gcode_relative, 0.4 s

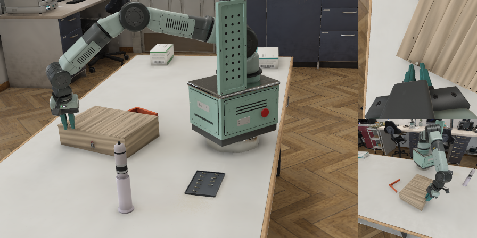R 316 513 97, 29 -14 -95, -43 -90 0, 16. Camera -1368 1002 772, 81 -46 -37, -51 -86 -5

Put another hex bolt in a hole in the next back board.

G91 G1 X0.0 Y0.0 Z3.0 A0.0 B0.0 C0.0 S10.2
